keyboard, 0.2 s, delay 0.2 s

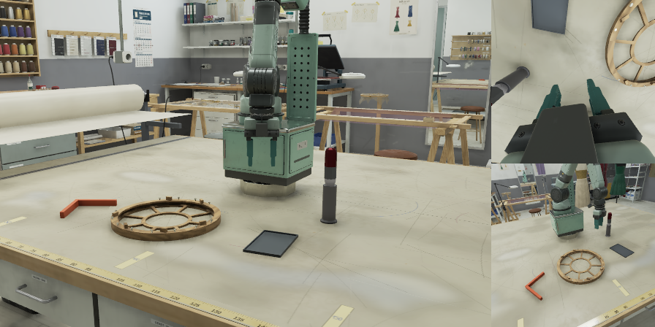R 44 290 1344, 0 100 0, -100 0 3, 53. Camera 465, 0 22 98, 100 0 0

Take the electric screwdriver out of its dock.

> d16 r7 s1 e1
